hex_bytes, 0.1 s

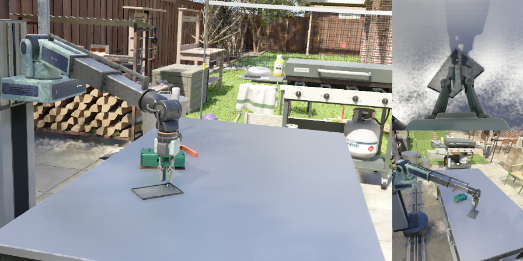R -74 515 1498, 1 100 -1, 94 -1 -33, 11. Base. Camera 555, 1 23 97, 100 -5 0

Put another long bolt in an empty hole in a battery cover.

8148008337F980D81CE1F800800800
